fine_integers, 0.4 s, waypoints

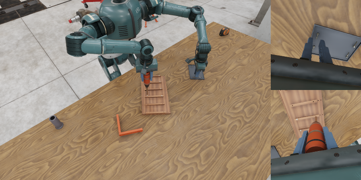R 430 -136 187, 0 0 -100, -57 -82 -1, 36. L 515 233 41, 0 0 -100, -75 67 0, 17. Base. Camera 920 -545 851, -54 36 -76, 62 78 -7
42959,-13613,18723,-29926,9401,-44,3641,51481,23260,4052,-12821,28646,-10,1686,0,0,0

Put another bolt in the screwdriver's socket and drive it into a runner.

42895,-13558,18587,-29979,9272,-38,0,51436,23243,4099,-12853,28632,-54,1686,-36,-5,1
